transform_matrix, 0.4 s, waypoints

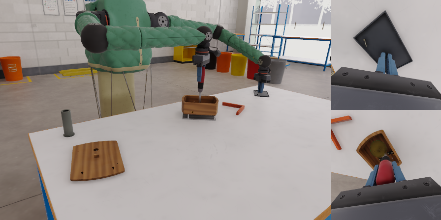R 684 119 211, 0 0 -100, 48 -88 0, 35. L 592 779 23, 0 0 -100, 99 -13 0, 6. Camera 1578 -705 477, -78 53 -34, 56 83 1
right matrix: 0.876 0.481 -0.002 0.684 0.481 -0.876 0.002 0.119 -0.001 -0.003 -1.000 0.211; gripper: 0.035
left matrix: 0.125 0.992 0.000 0.592 0.992 -0.125 0.003 0.779 0.003 -0.001 -1.000 0.023; gripper: 0.006

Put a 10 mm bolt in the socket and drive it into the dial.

right matrix: 0.876 0.482 -0.005 0.684 0.482 -0.876 0.001 0.119 -0.004 -0.003 -1.000 0.212; gripper: 0.001
left matrix: 0.126 0.992 0.003 0.593 0.992 -0.126 0.009 0.779 0.010 0.002 -1.000 0.016; gripper: 0.021
